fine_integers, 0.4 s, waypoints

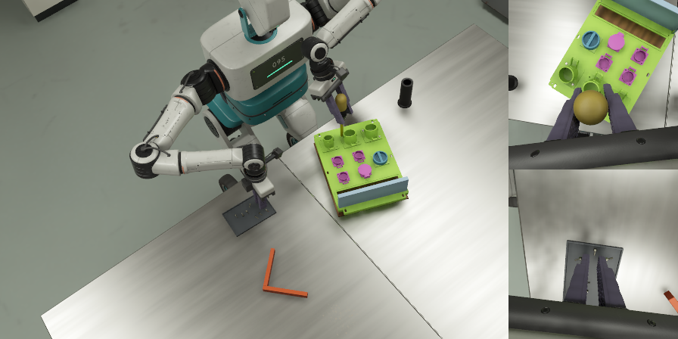R 377 -278 28, -1 -5 -100, 100 -9 0, 14. L 371 72 168, 37 10 -92, 26 -97 0, 35. Base. Camera 1211 -631 1663, -49 21 -85, 58 80 -14
37701,-27797,2796,22940,20964,-629,1380,37086,7207,16811,-30044,-3888,-5966,3505,0,0,0

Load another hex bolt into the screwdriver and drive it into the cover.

37701,-27797,3196,23004,20970,-568,880,37189,7240,16259,-30115,-3908,-5915,2367,-8,-3,-4
